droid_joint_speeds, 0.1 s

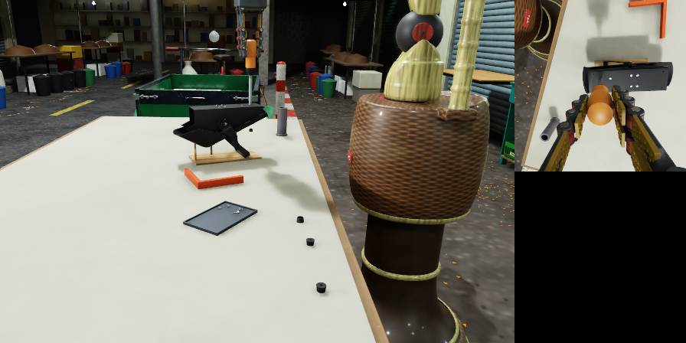R joints 9 0 23 100 0 57 57, 521 -79 344, -1 0 -100, 91 41 -1, 36. Torso joints 232. Base. Camera 461 1291 400, 2 -95 -31, -100 -3 1

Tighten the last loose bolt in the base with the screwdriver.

[0.01, 0.00, 0.01, 0.00, 0.00, -0.01, -0.01, 0.85, 0.000, 0.000, 0.000, 0.00]
